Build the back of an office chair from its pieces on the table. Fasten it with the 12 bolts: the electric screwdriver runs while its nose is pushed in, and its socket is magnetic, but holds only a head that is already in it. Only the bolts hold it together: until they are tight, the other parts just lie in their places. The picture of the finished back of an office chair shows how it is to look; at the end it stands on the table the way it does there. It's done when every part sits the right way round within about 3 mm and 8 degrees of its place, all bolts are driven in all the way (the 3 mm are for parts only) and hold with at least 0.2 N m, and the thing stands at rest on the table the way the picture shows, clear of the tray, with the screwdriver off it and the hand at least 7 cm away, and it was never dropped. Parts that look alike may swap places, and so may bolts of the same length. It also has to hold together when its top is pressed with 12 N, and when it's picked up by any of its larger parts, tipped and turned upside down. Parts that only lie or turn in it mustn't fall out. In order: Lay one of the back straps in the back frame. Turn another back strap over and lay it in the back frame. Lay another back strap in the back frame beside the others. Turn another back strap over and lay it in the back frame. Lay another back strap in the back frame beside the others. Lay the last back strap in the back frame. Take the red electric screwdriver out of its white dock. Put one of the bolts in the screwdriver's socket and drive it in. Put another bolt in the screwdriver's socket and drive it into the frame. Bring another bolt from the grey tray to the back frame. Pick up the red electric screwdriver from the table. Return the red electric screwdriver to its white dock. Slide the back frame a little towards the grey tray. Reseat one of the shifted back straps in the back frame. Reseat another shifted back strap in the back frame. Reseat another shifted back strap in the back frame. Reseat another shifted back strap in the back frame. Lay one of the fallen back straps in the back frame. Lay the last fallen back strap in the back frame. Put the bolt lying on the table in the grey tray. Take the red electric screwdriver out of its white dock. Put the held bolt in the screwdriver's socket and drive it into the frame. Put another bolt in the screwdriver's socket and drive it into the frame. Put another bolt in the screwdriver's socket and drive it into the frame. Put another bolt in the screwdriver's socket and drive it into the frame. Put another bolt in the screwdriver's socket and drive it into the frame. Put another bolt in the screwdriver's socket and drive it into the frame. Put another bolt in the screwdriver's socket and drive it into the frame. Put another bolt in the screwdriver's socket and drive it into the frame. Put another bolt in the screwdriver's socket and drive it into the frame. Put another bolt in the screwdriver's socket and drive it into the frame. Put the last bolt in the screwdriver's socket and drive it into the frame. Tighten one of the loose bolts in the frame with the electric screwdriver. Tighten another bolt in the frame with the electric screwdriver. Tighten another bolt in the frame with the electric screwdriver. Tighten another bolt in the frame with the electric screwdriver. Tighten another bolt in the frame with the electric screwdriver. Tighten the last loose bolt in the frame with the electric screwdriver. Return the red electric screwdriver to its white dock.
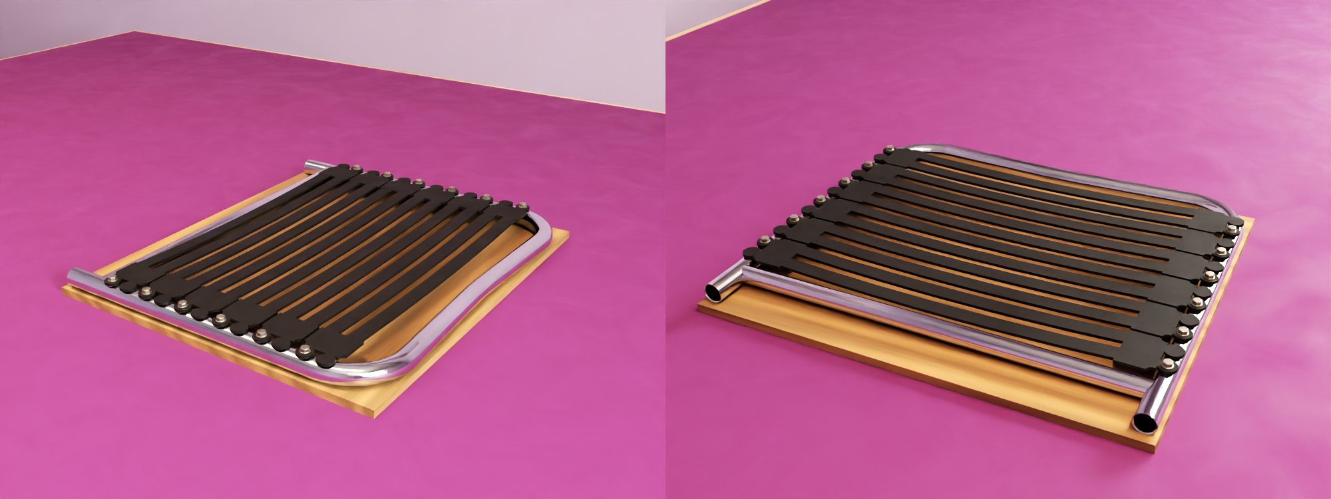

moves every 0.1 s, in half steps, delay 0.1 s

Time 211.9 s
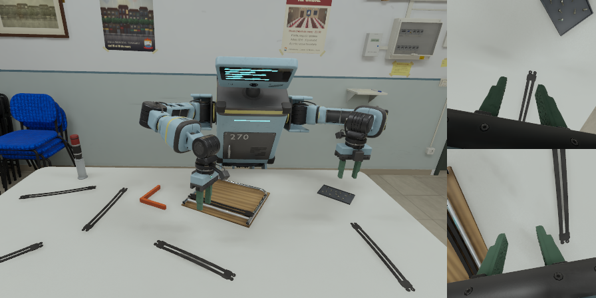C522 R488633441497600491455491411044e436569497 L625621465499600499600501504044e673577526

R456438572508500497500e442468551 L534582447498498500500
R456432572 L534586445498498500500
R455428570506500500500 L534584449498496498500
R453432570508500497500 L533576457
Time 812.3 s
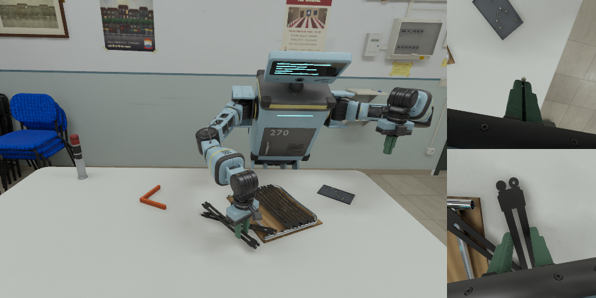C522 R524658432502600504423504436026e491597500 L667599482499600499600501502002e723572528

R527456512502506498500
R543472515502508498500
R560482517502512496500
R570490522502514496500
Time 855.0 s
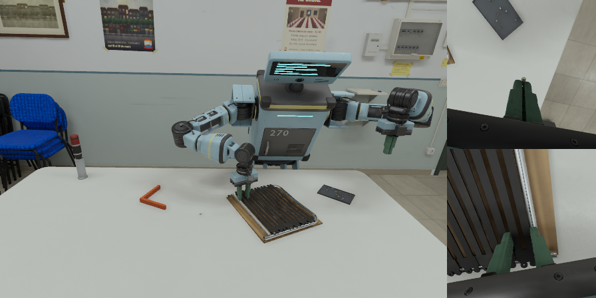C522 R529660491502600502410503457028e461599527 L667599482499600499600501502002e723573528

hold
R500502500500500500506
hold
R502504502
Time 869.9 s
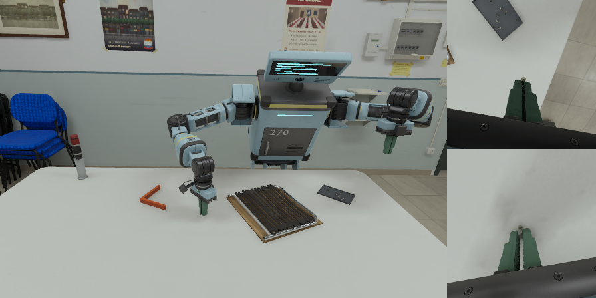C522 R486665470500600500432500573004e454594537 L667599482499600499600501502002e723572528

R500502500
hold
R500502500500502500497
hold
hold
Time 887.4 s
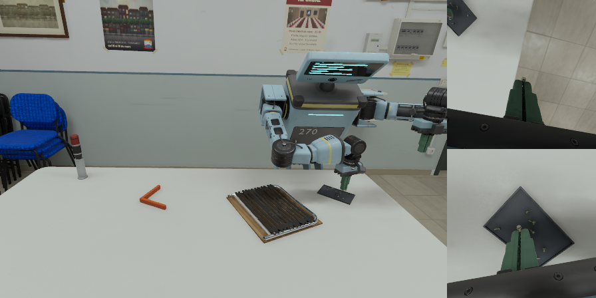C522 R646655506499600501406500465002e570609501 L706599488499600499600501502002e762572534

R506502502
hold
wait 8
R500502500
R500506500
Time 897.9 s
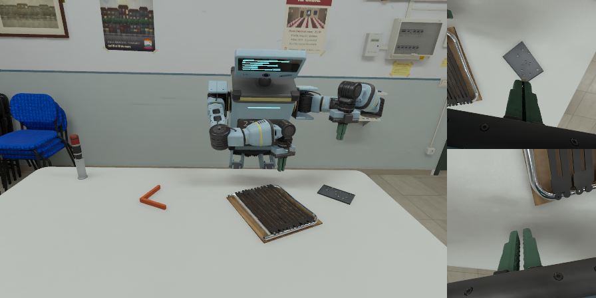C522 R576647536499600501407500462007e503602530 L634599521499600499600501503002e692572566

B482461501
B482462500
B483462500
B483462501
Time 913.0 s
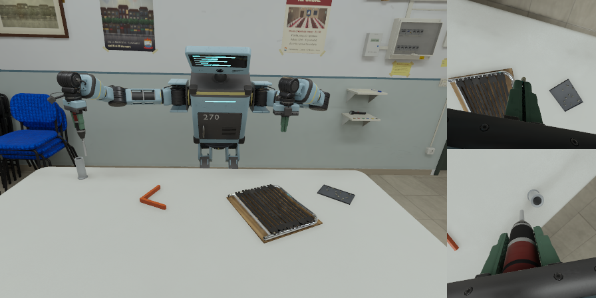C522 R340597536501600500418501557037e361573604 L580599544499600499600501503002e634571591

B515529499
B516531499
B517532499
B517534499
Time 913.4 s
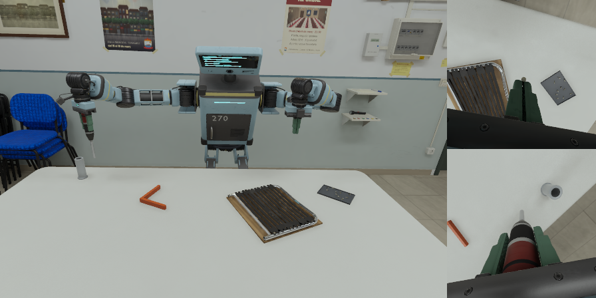C522 R353597530501600500418501557037e373573598 L593599537499600499600501503002e647571585

B517535499
B518536499
B519538499
B519538499
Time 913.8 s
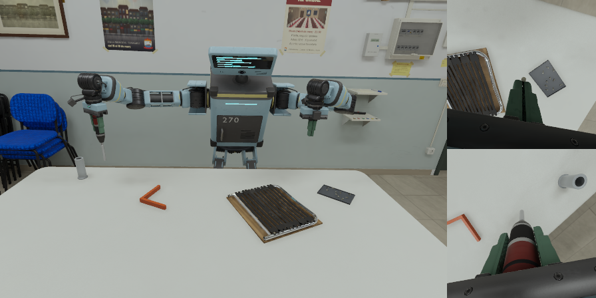C522 R368597523501600500418501557037e389573591 L608599529499600499600501502002e663571577

B520539499
B520539499
B519538499
B519538499
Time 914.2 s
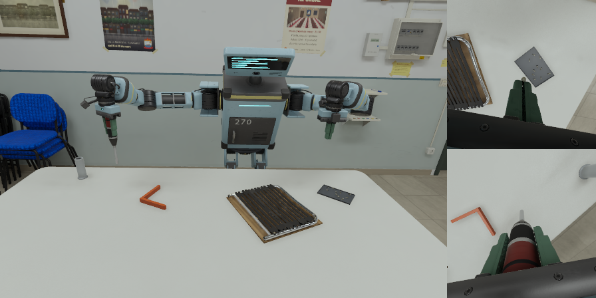C522 R386597515501600500418500557037e406573583 L626599521499600499600501502002e680571568

B519538499
B519538499
B518537499
B518535499
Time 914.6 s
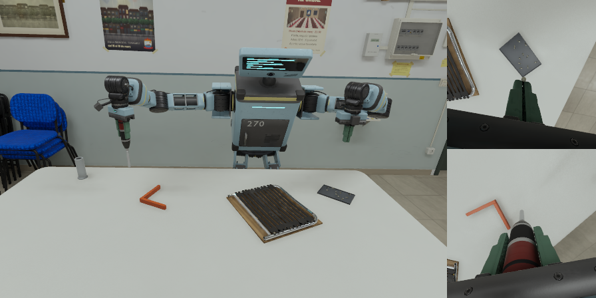C522 R402597508501600500418500558037e423573575 L642599512499600499600501502002e697571560

B517534499
B516532499
B515530500
B515529500
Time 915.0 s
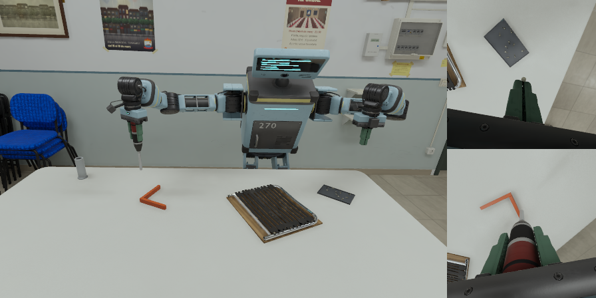C522 R417597501501600500418500558037e438573568 L657599505499600499600501502002e712571552

B514527499
B512525499
B511522499
B510519500
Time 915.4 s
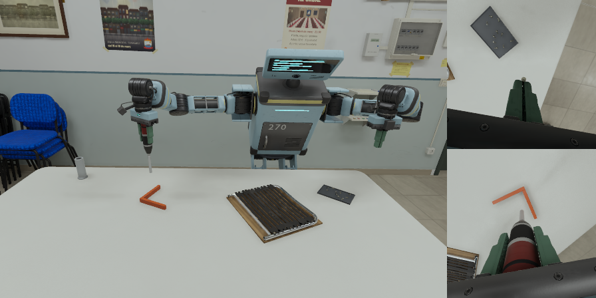C522 R428597495501600500419500558037e450573563 L669599499499600499600501501002e724571546

B509517500
B507514500
B505511499
B504508499
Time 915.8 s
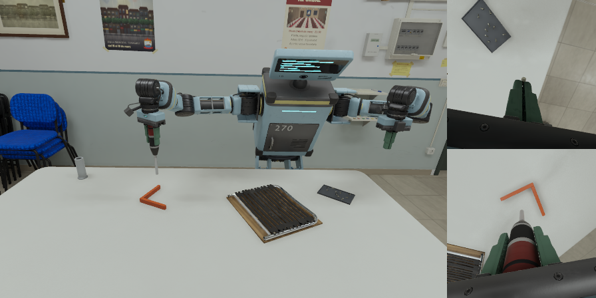C522 R435597492500600500419500558037e458573559 L676599495499600499600501501002e731571542

B503505500
hold
hold
hold
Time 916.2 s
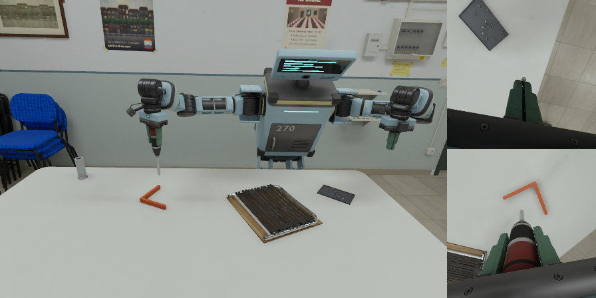C522 R437597491501600500419500558037e460573558 L677599494499600499600501501002e734571540

hold
hold
hold
hold
hold
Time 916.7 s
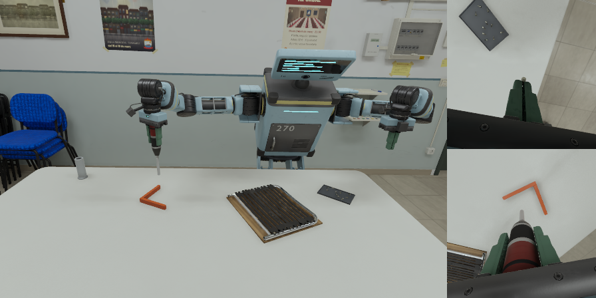C522 R437597491501600500419500558037e460573558 L677599494499600499600501501002e734571540

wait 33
R506498500500498500500 L496504500500496502500
R516500501500494498500 L486510501498490504500
R534500499502488496500 L472520502499482508500
R554502498502480494500 L456532502497470514500
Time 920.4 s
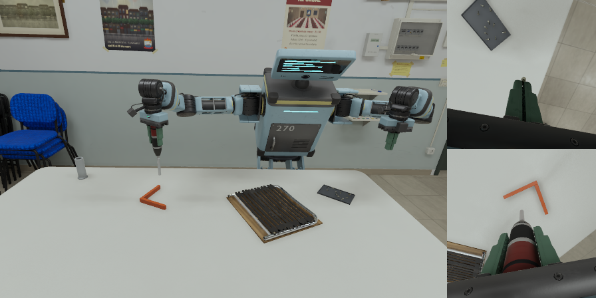C522 R439597491501600500417501556037e460574558 L676600494498600499600502505002e734572540

R572506496501472492500 L444544502498458520500
R586506499501466490500 L430556506500448524500
R596506502499464488500 L420562506502442528500
R602508502499462488500e497500508 L416562507504442530500
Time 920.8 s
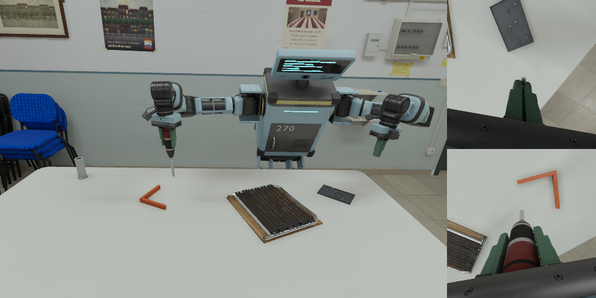C522 R454599491506600502408505539037e460575560 L664609495486599495593515535002e733576539

R602508500499460488500 L414558507508442529500e491530491
R600506498499460486500 L414560505511442531500
R598508496499462486500 L414562501513444531500
R602508496497462486500 L414566501515444533500
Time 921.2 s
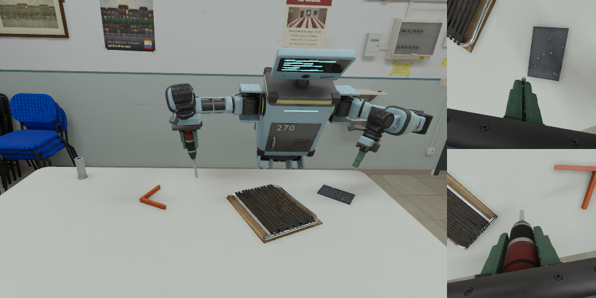C522 R476601491514599504401514510037e460575560 L645623496467594490563529572002e731584537

R602504498495462486500 L414564503517446533500
R602502502495462486500 L416562505521448534500e475556488
R601502506495462486500 L418560503523448534500
R603504504493462487500 L418558503525450534500
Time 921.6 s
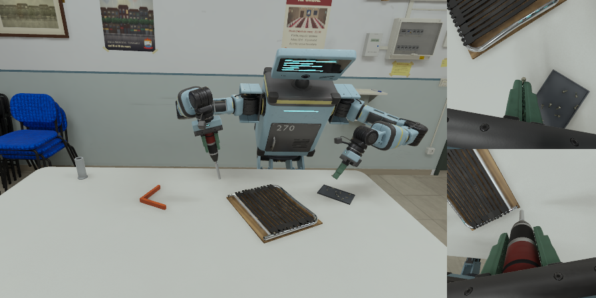C522 R498603490522597506404523482037e461577555 L626637497450585486521528594002e725596533

R604506500493462487500 L424554502527454534500
R602508496493462485500 L436548501524462530500
R600508496491464485500e523510458 L452536500518470525500
R600506500491464485500 L466524503513480517500
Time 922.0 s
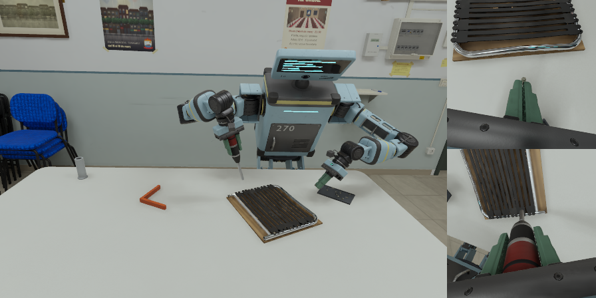C522 R521605491530595509417530454037e465581547 L610649497435574482483509598002e718611533

R602504502489464485500 L480516504509488509500
R606502498489464485500
R604502496489466487500
R604502496487466485500e546512446 L500500500
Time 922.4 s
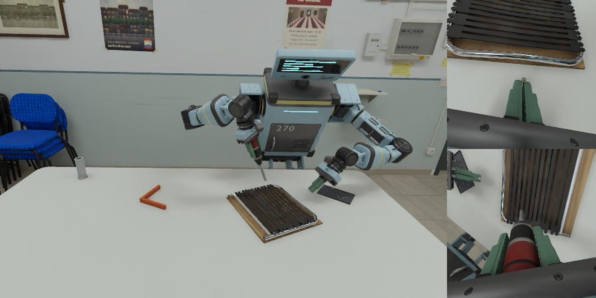C522 R544606491538592511436534431037e472584536 L605653498431570480472500596002e715617535

R602502496487464485500
R598502494487466485500
R592508495487470485500
R582514499487474487500
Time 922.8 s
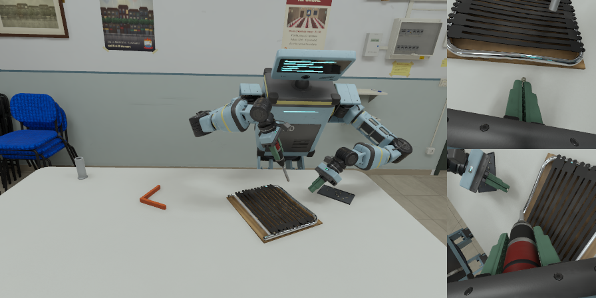C522 R567607490544589513461532414037e484587524 L605653498431570480473500596002e715617534

R569518505491480491500
R551520508493486493500
R533520505496492494500
R516516505
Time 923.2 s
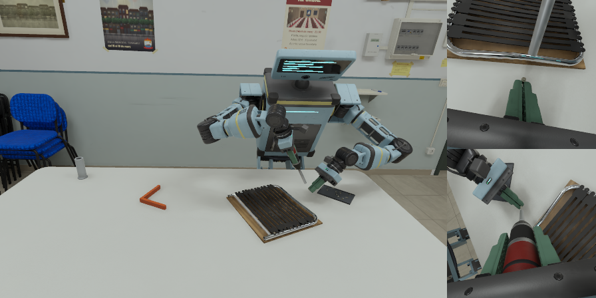C522 R582612490549586514478528406037e492592518 L605653498431570480473500596002e715617534

R506510502
hold
R500500500
hold
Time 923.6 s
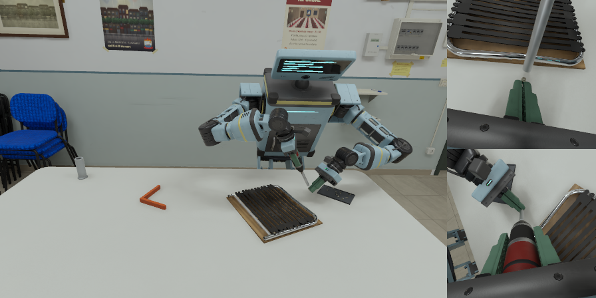C522 R585614491549586514479527406037e493594518 L605653498431570480473500596002e715617534

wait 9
R500498502
R502504506498500502500
R509512509494502504500
R509512507
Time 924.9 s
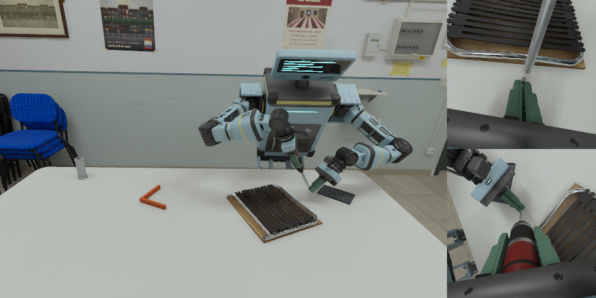C522 R585615492548587513479526406037e493594518 L605653498431570480473500596002e715617534

R506510504 L500498500
R502508500 L500498500
R502504500
R502500502
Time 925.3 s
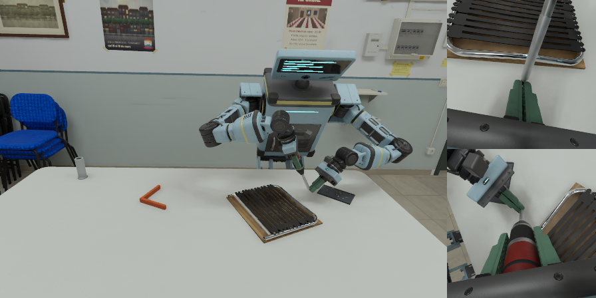C522 R586618492548587512478525406037e494595518 L605653498432570480473500596002e715617534

R504500502
R502500502
R498500502
R498502500
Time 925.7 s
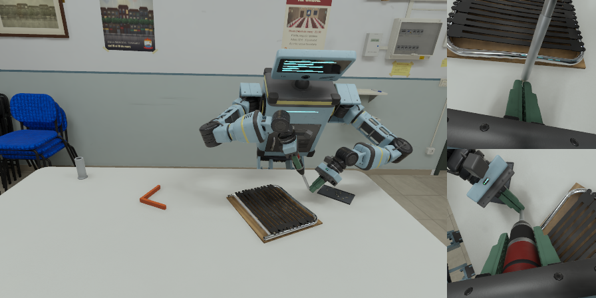C522 R587618493548587511478524406037e494595518 L605653498432570480473500596002e715617534

R500504498
R500502500
R500500504
hold
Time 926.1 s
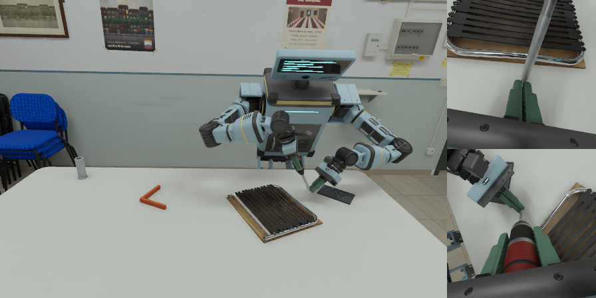C522 R586618492548587512478525406037e494595518 L605653498432570480473500596002e715617534

R500500504
hold
R500502500502504500500
R500502500514526503500
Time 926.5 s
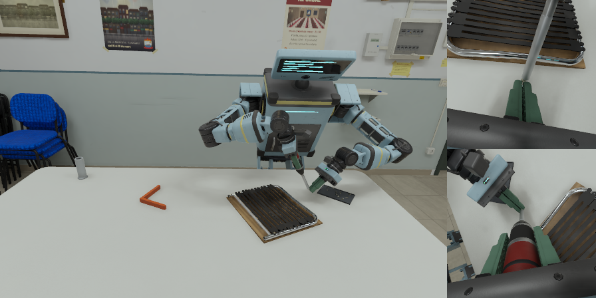C522 R586618493548587511478524406037e493595518 L605653498432570480473500596002e715617534

R502502498529550508500e500490498
R502502498535564509500
R500502496537566507500
R500502498537566507500
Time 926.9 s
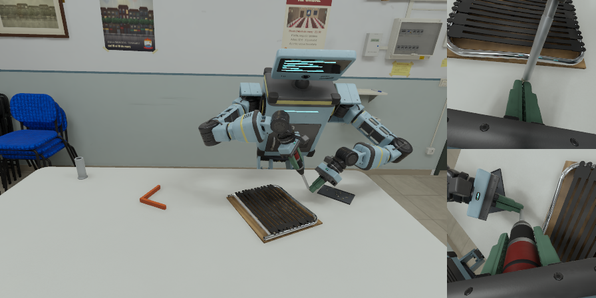C522 R586618492548587511443541428037e493594518 L605653498432570480473500596001e715617534

R500502498537566509500
R500502500535566509500
R498502500535566507500
R498502500535566509500
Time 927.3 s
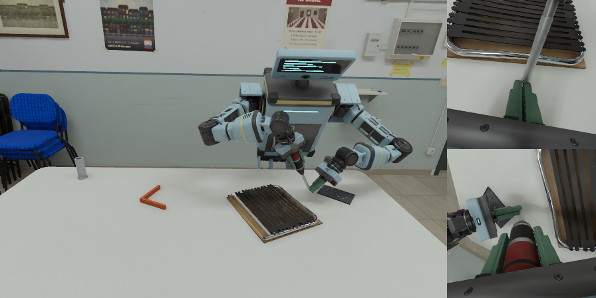C522 R585619492548587512416550478037e493593519 L605653498432570480473500596002e715617534

R498502500537566509500
R500502500537566507500e496490500
R500502500535562507500
hold
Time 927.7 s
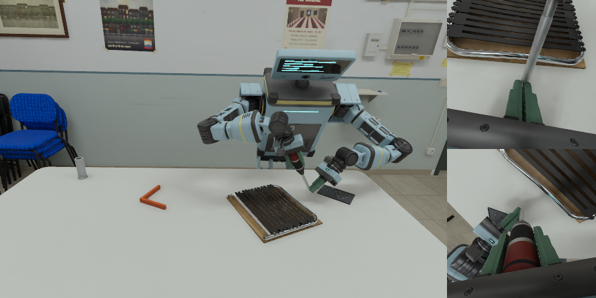C522 R584619493549587512416542534037e492592519 L605653498432570480473500596002e715617534

R502502500500502500500
R502502500494492498500
hold
hold
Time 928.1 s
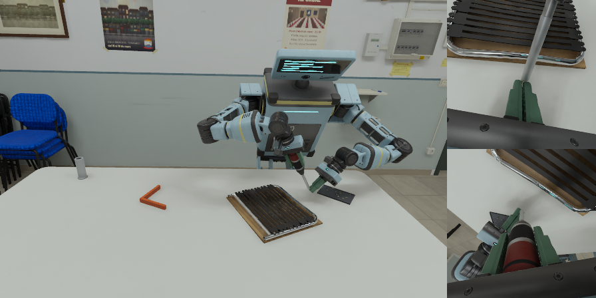C522 R584619493549587512418541540037e491591519 L605653498432571480473500596002e715617534

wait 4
R502498500
R500494500
R496490498498498500500
R494486498
R494486498
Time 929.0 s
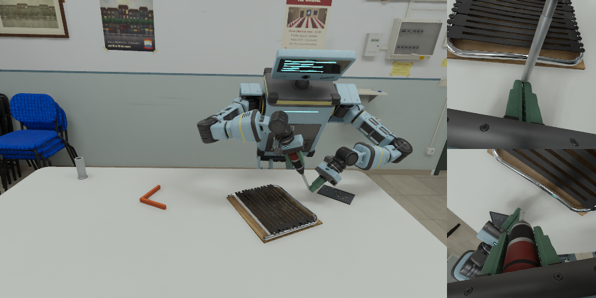C522 R584619493548587511418541539037e491591519 L605653498431570480473500596002e715617534

R496490498
hold
hold
hold
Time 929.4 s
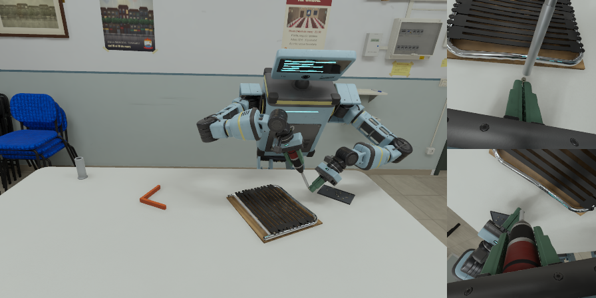C522 R583617492548587511417541539037e491590519 L605653498431570480473500596002e715617534

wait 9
R502500500502500500500
R508502495504498502500
R511506493504498504500
R508506495
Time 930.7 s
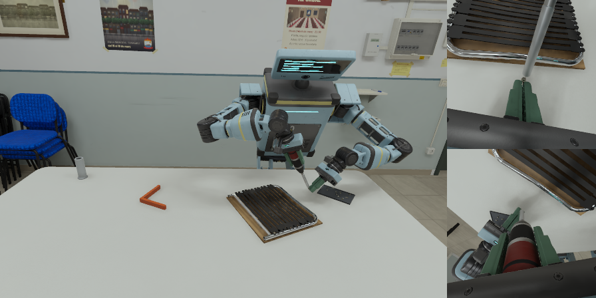C522 R584617492548587513417540539037e492590518 L605653498431570480473500596002e715617534

R502504500
R500502504
hold
R504498502
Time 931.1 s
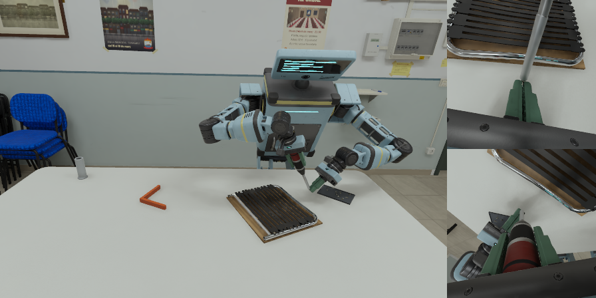C522 R585619491547587514416538539037e493591517 L605653498431570480473500596002e715617534

hold
R500500500
hold
R498500498
